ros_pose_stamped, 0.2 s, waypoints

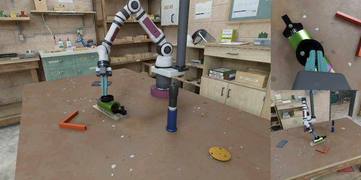R 412 9 100, 25 46 -85, 88 -48 0, 3. Camera 679 774 408, -48 -80 -35, -85 52 -3
pose: {position: {x: 0.4116, y: 0.0093, z: 0.0996}, orientation: {x: -0.827, y: -0.492, z: -0.234, w: 0.137}}
gripper: {position: 0.0032}

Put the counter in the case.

pose: {position: {x: 0.4117, y: 0.0095, z: 0.1174}, orientation: {x: -0.826, y: -0.496, z: -0.230, w: 0.140}}
gripper: {position: 0.0232}
